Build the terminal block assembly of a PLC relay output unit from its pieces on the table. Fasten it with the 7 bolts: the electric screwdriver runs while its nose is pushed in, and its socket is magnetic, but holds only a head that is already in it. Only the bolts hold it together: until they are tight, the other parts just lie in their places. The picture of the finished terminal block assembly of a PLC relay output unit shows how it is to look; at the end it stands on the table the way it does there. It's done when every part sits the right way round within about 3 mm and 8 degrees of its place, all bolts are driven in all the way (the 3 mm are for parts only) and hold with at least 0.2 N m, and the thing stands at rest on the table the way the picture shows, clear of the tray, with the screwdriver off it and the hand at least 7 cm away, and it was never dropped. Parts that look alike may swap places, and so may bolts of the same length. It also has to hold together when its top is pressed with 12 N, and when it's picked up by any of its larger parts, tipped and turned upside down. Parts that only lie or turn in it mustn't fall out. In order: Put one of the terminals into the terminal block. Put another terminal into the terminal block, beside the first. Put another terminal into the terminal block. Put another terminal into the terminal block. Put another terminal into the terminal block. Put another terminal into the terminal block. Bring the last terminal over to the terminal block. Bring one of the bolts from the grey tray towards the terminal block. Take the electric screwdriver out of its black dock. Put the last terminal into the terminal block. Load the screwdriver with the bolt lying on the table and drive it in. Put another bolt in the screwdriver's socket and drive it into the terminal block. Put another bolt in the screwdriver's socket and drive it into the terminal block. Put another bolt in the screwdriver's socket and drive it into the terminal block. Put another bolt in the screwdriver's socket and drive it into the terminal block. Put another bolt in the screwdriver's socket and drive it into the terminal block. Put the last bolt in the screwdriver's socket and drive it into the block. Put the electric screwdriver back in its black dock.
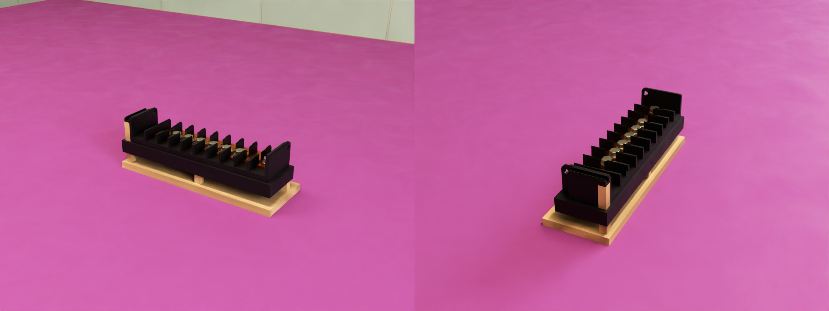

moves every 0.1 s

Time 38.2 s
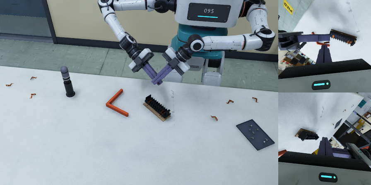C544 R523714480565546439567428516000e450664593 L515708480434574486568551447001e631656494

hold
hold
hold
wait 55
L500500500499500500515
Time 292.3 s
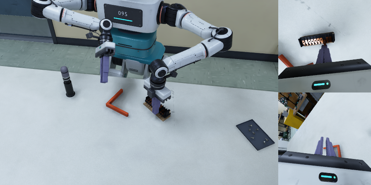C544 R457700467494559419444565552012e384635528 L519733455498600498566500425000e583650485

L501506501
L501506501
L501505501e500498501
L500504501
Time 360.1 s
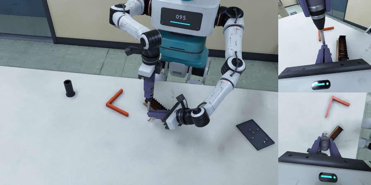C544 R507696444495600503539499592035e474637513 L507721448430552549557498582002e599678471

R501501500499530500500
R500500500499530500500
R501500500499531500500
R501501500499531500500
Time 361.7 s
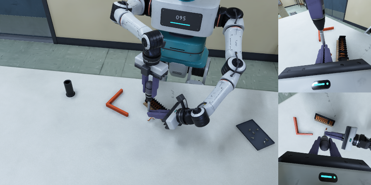C544 R505696447503600505577501436035e476634513 L507721448430552549557498582003e599678471

R501500500499519500500
R501501500500509500500
R501501500500503499500 L500499500
R501501500
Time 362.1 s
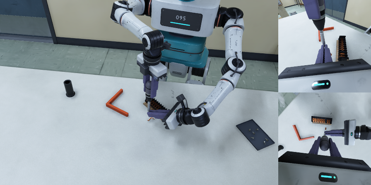C544 R505696447503600504564501423035e476634513 L507721448430552549557498582003e599678471

hold
hold
hold
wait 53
L500499500500500500540
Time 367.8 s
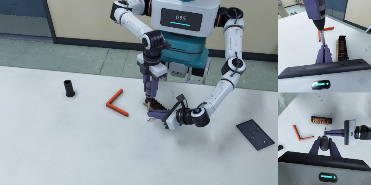C544 R505696447503600504564501423035e476634513 L507721448430552549557498582003e599678471

L500499500500500500540
L499499500500500501540
L499499500500500501540
L500499500501500500540
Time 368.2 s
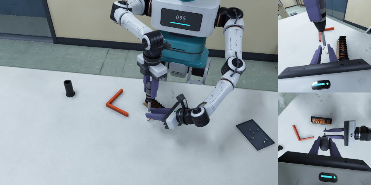C544 R506696447504600504564500423035e476634513 L507721448430552549557498582037e599678471

L501502500500500500538
L501502500500500500500
L501501500
L501500500
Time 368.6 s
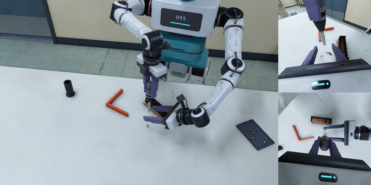C544 R506696447504600504564500423035e476634513 L507721448430552550557498582064e599678471

L504500498
L508500497
R501499501 L513499499499502499500
R502499506 L519499504498505498500e510493497
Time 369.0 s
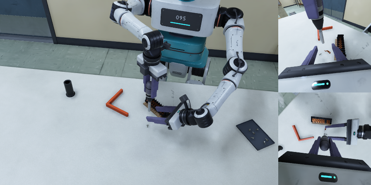C544 R506696447504600504564500423035e475634514 L510721447431553550558498582064e601678471

R505498513 L525497513497509497500
R509498521 L526498521497512497500
R514499530 L521503528498513497500
R516501533 L513509530498512498500
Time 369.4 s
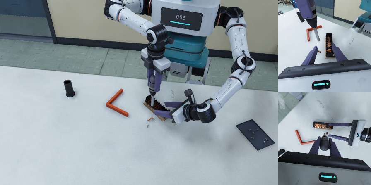C544 R511696458504600503564500423035e469631517 L521721458444558559572498570064e609675470

R514503531 L504515526499508498500
R511507525 L497518519500504499500
R506510516501500500500 L493518514
R503510508 L493515510500501500500
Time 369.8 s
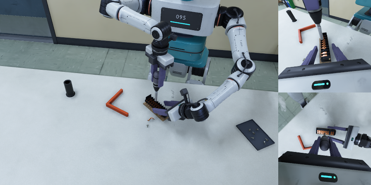C544 R515700467504600503564500423035e464630520 L520729466448559562576498565064e610679471

R502509503 L496510505
R502508502 L498506502
R501506501
R500503500
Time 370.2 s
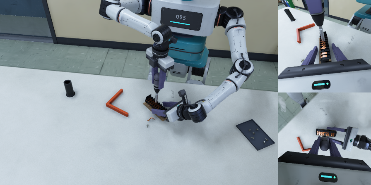C544 R515703468504600504564501423035e463631519 L519731467448559562576498565064e609680471

R500501500
R500500500
hold
L500500500500500500460
L500500501500500500460
L500500501500500500460
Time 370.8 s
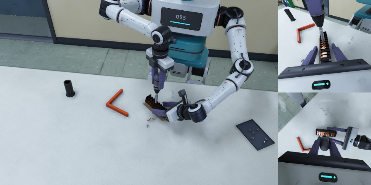C544 R515704468504600504564500423035e463632519 L519731467448559562576498565064e609680471

hold
L500500500500500500460
L500500500500500500462
hold
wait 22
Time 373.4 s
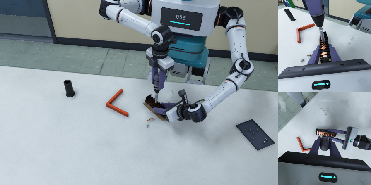C544 R515704468504600504564500423035e463632519 L519731467448559562576498565038e609680471

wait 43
L500500500500500500526
hold
hold
hold
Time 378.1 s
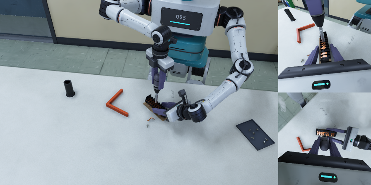C544 R515704468504600504564500423035e463632519 L519731467448559562576498565061e609680471

hold
hold
R500497500 L501498499
R500493500 L503493496
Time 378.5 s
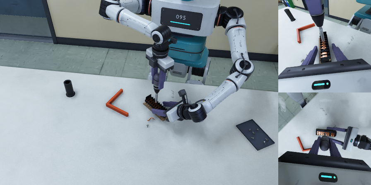C544 R515703468504600504564500423035e463632519 L520731467448559562576498565064e609680471

R499488502 L505487492
R497486507 L508481490499500501500
R495486516 L508478490496501502500
R492489526 L506479489491503504500
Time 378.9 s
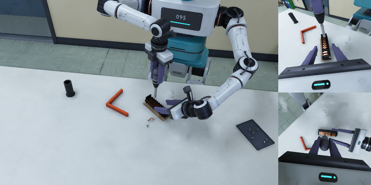C544 R513698473504600503564500423035e461629522 L523723462448561560576503564064e612676470

R488492534 L503484490485506507460
R485495541 L498490492479508510460
R484497546e472493529 L494496494474510512460e519490499
R483497548 L491498494470512512500
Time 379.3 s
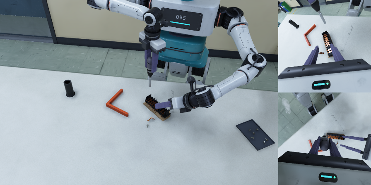C544 R507696491504600503564499423035e449626533 L522720459444571544581535547042e619672469

R483497546 L490500495469513511462
R484499541 L490500495469514510500
R488500532 L490501495468514508500
R493499520501501500500 L490502495468514507500
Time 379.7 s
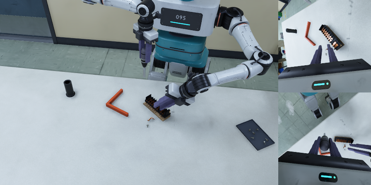C544 R501696507504600503564500423035e438626545 L518722457441578519580560504017e625669469

R497499511 L491502495468515505500
L492502495468516503500
L493504496468516502500
L494506495468515501500
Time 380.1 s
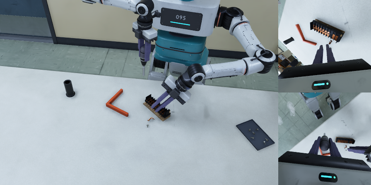C544 R500696509504600504563500422035e437626547 L515725454439579494572553456014e627667470

L494506494468515499500
L494507495468515497500e496493499
L495506496470514496500
L496505496473512496500
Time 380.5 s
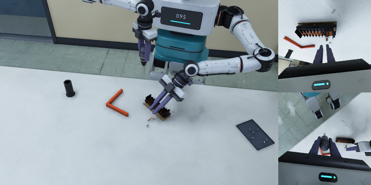C544 R500696509504600504563500422035e437625546 L513728451438573472560520423014e626664469

L497504496479509496500
R500499500 L497502497486505497500
L499501498492502498500
L500501500497501499500
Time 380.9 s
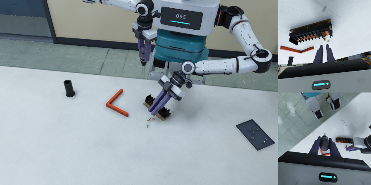C544 R500696509504600504563500422035e437626546 L513729449439570462555503416014e624666469

hold
L500500500
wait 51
L499502499
L497506498
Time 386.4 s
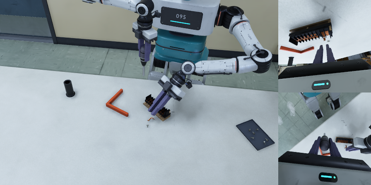C544 R500696509504600504563500422035e437626546 L513729449439570463554503416014e624666469

L495511497
L494514495
L494513495500501500500
L493511496
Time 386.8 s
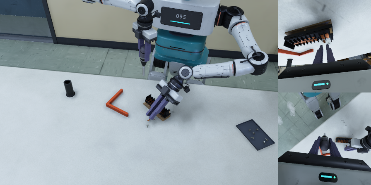C544 R500696509504600504563500422035e437626546 L510734447439570463554503416014e621669469

L494507497
L496504498
L497503498
L497503499
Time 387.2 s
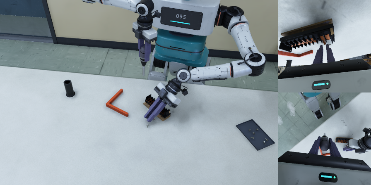C544 R500696509504600504563500422035e437626546 L508738446438570463554503416014e619670469

L497502499
L498501499
hold
hold
L500500500500500500486
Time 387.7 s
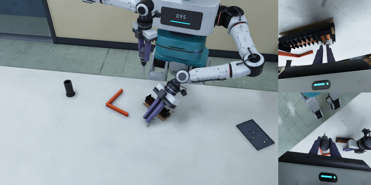C544 R500696509504600504563500422035e437626546 L507738445438570463553503416014e618671469

hold
hold
hold
hold
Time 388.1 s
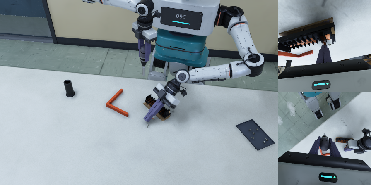C544 R500696509504600504563500422035e437626546 L507738445438570463553503416000e618671469

hold
hold
hold
hold
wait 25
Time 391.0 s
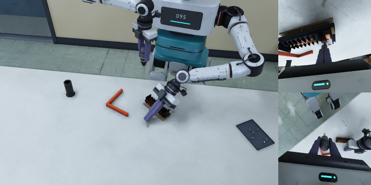C544 R500696509504600504563500422035e437626546 L507738445438570463553503416000e618671469

hold
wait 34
L502499500
L504497501
L505492502
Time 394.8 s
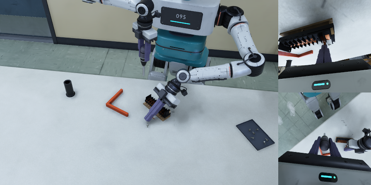C544 R500696509504600504563500422035e437626546 L508738446438570463553503416000e618670469

L506485504
L508482506502499497500
L509484506505498494500
L508490505508498490500
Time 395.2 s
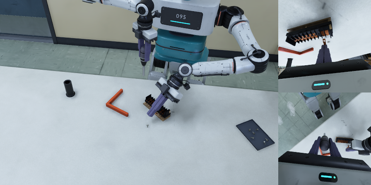C544 R500696509504600504563500422035e437626546 L511731448442573465555503417000e620664468

L508497505510498486500
L507501507512497484500
L507503508513497482500
L507504508513497481500
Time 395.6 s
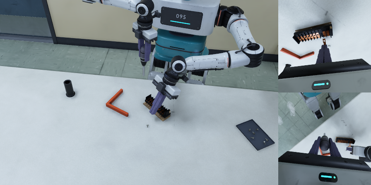C544 R500696509504600504563500422035e437626546 L515730450459588475559504419000e610657468

L507504508513496481500
L507503508512496483500
L506502507510497485500
L504501505508498488500
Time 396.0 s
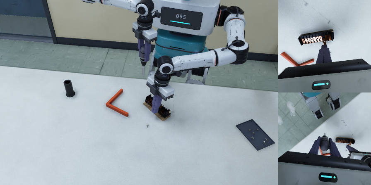C544 R500696509504600504563500422035e437626546 L518730454489599493564502423000e594655470

L502501503505498491500
L502501502502499495500
hold
L500500499500500500500
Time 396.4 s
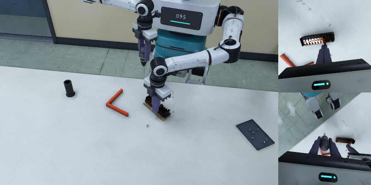C544 R500696509504600504563500422035e437626546 L519730456497600499565501424000e589655471

L500500499
hold
hold
hold
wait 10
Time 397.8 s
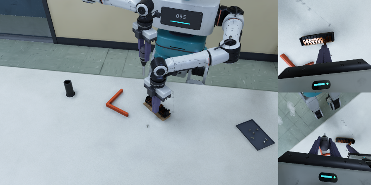C544 R500696509504600504563500422035e437626546 L519730455497600499565501424000e589655471

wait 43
L501501500
L501503500
L501504500
L501504500
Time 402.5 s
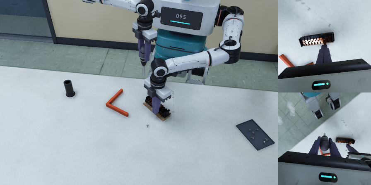C544 R500696509504600504563500422035e437626546 L519731455497600499565501424000e589655471

L501503501
L500503501
L499501501
L499500501
